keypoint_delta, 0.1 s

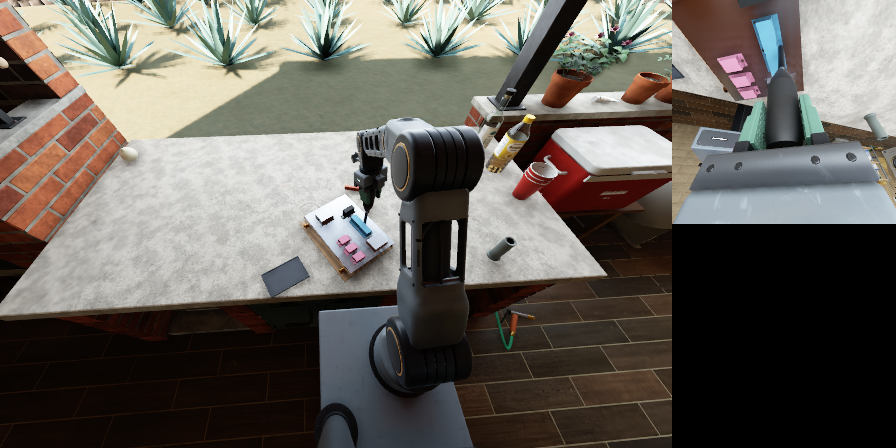R 116 554 519, 10 98 -14, 81 0 59, 37. Base. Head -4 54. Camera 764, 0 81 59, 100 0 0

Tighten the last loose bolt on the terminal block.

R500503500530500522470500478 B500500500 E499500
